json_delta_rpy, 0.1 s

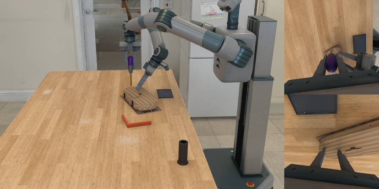R 600 -61 837, 52 -9 -85, 17 99 0, 50. L 649 -115 947, 0 0 -100, -100 0 0, 34. Base. Camera 646 1947 1562, -3 -93 -36, -100 4 -1

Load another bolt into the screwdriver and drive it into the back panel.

{"left": {"grip": 0.19}}
